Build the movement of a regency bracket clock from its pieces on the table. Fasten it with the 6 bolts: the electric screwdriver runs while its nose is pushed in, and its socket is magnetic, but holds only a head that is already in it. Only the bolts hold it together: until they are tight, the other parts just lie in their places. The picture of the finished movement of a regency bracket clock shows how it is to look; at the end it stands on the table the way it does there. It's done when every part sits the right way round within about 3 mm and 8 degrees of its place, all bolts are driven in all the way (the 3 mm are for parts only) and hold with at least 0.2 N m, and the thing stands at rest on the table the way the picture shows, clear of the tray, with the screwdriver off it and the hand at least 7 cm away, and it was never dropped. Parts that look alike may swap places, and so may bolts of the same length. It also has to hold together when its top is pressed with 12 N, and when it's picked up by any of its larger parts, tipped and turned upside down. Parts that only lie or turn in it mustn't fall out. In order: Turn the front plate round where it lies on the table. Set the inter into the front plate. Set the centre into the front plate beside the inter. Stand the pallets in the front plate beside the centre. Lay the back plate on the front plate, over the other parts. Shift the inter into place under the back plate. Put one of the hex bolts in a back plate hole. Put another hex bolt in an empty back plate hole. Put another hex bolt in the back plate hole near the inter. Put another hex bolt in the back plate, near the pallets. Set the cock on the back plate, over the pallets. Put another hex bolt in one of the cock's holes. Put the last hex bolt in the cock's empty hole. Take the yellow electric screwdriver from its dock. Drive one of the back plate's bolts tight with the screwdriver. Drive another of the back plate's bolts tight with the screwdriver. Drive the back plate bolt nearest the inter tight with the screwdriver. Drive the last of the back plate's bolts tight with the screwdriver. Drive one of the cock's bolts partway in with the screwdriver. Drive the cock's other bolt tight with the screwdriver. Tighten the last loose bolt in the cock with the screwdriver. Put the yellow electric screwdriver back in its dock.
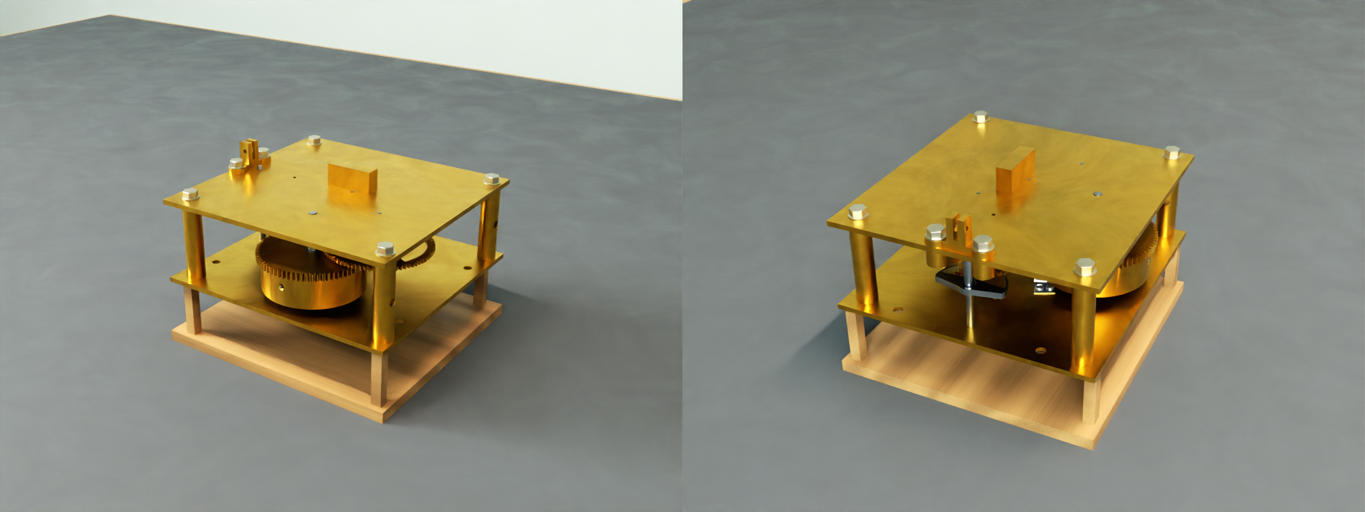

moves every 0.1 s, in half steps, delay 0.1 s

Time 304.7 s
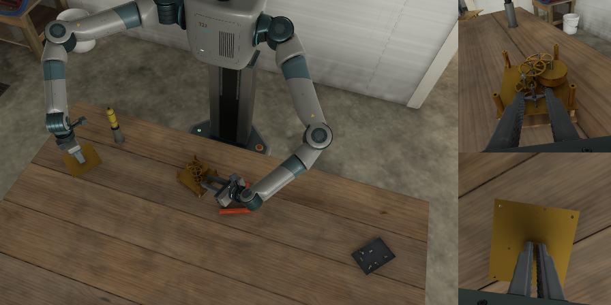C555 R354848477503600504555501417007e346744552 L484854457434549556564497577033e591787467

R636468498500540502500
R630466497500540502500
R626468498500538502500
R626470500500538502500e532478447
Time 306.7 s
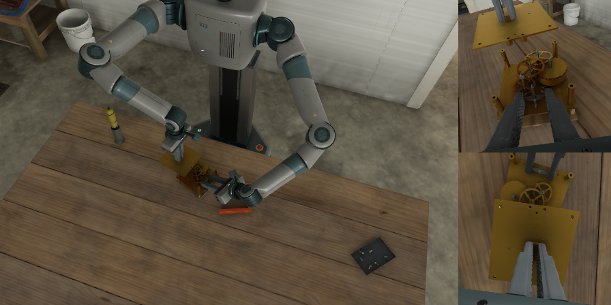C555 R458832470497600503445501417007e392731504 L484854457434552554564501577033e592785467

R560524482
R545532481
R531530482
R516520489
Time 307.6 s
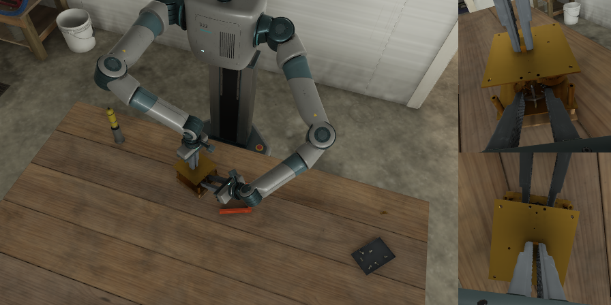C555 R471839466497600503436500424007e404737498 L484854457435553554564502577033e593785467

R498496502
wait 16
R500498502
R502502500498500500500
R504508497
R506514497498500502500
R506514497
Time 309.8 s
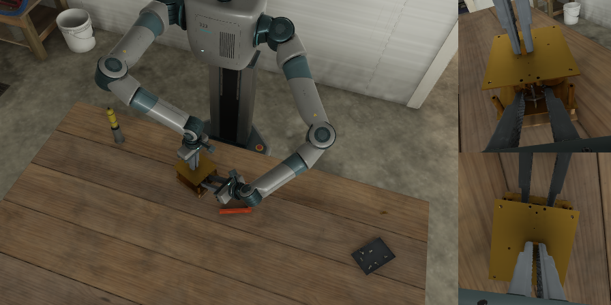C555 R472840465497600502436499424007e404738497 L484854457435553554564502577033e593785467

R504510499
hold
hold
hold
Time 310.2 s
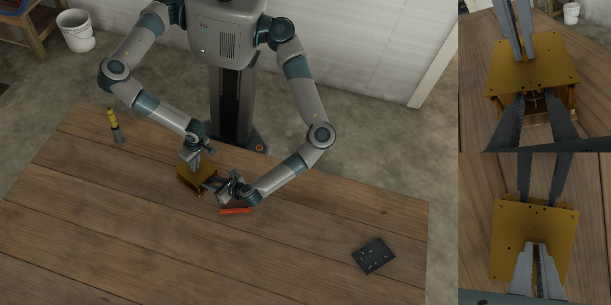C555 R472843465496600502436499424007e406739497 L484854457435553554564502577033e593785467

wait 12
R500498502
R500500502
R500502502
R500502502
hold
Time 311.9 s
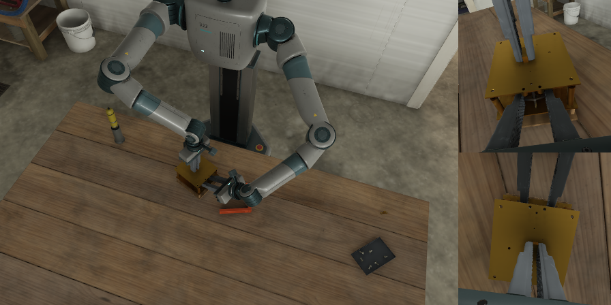C555 R472843465496600502436499424007e406740497 L484854457435553554564502577033e593785467

R499498504
hold
R497496505
R497496505
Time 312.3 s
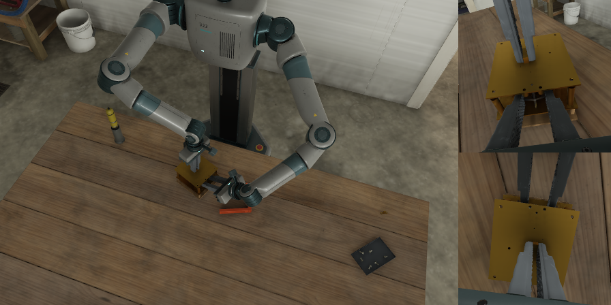C555 R472844465496600502435499424007e406740497 L484854457435553554564502577033e593785467

R497496505
hold
R498498502
hold
R500498502
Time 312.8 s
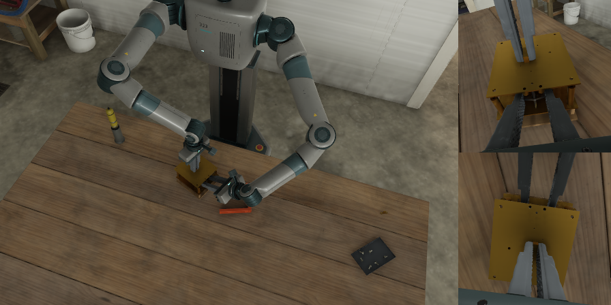C555 R472844465496600502436499424007e406740497 L484854457435553554564502577033e593785467

hold
hold
R500496502502498500500
hold
hold
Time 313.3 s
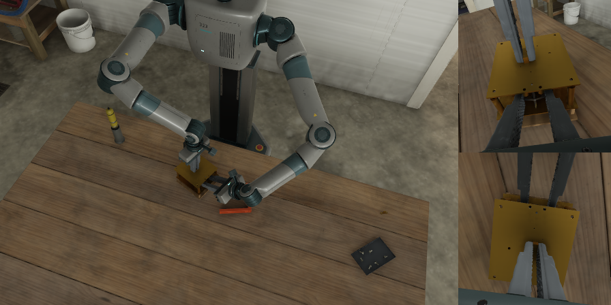C555 R472844465496600503436499423007e406740497 L484854457435553554564502576033e593785467

hold
hold
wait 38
L500500502500500498514
L500500502500500498510
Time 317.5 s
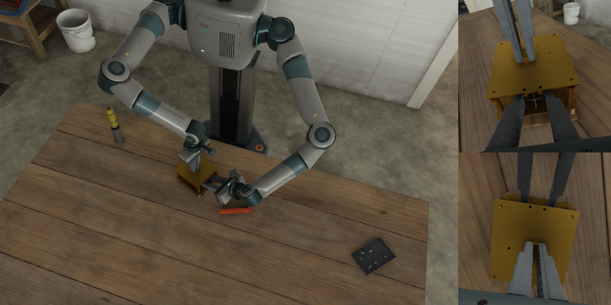C555 R472844465496600503436499423007e406740497 L484854457434553554564502576033e593785467

hold
hold
L500494502
L509490496
